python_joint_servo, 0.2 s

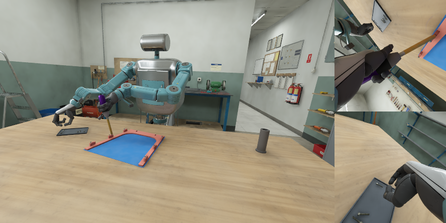R joints 54 25 -39 72 11 -71 79, 680 -279 33, 21 20 -96, 70 -71 1, 0, tips 18 37 107, 19 57 108, 6 43 74. L joints 69 8 -76 87 -4 -66 -27, 653 -10 160, 89 42 -21, -33 88 34, 0, tips 65 -96 79, 21 -30 74, 5 -27 62. Torso joints 250. Base. Camera 1187 598 353, -89 -40 -24, -42 91 4
right.servo_j([0.938, 0.433, -0.676, 1.259, 0.191, -1.242, 1.376])
right.gripper.move(0.000)
right.move_thumb(0.018, 0.037, 0.107)
right.move_index(0.019, 0.057, 0.108)
right.move_middle(0.006, 0.043, 0.074)
left.servo_j([1.201, 0.144, -1.326, 1.512, -0.075, -1.144, -0.469])
left.gripper.move(0.000)
left.move_thumb(0.065, -0.096, 0.079)
left.move_index(0.021, -0.030, 0.074)
left.move_middle(0.005, -0.027, 0.062)
torso.move(0.250)
base.move(0.000, 0.000, 0.000)

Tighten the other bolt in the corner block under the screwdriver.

right.servo_j([0.937, 0.433, -0.676, 1.261, 0.191, -1.242, 1.377])
right.move_thumb(0.017, 0.037, 0.107)
right.move_index(0.018, 0.057, 0.108)
right.move_middle(0.006, 0.044, 0.073)
left.servo_j([1.200, 0.160, -1.316, 1.538, -0.072, -1.146, -0.466])
left.move_thumb(0.065, -0.095, 0.080)
left.move_index(0.022, -0.030, 0.067)
left.move_middle(0.006, -0.032, 0.057)
